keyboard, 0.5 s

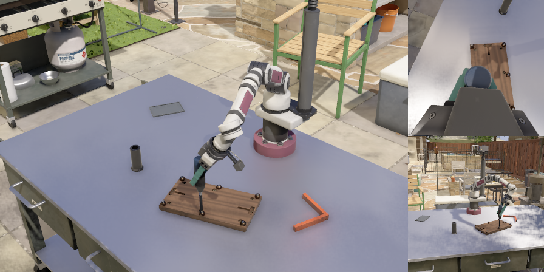R -49 941 1284, -42 87 27, 54 0 84, 34. Camera 1114, -2 52 85, 100 3 0

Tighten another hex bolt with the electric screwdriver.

> d1 f4 w1 x34
